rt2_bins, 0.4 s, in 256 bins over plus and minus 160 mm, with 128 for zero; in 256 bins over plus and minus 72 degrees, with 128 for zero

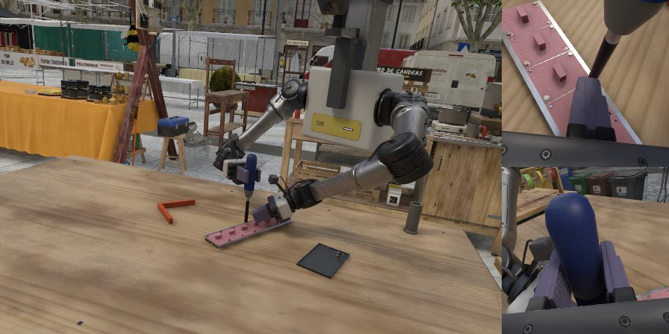R 501 -11 177, 26 96 2, 96 -26 0, 31. L 480 9 45, 67 -57 -48, -65 -76 0, 0. Base. Camera 1240 689 501, -69 -66 -28, -71 70 9

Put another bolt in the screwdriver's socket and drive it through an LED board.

0 126 128 127 128 128 128 255 128 128 128 128 128 128 255 128 128 128
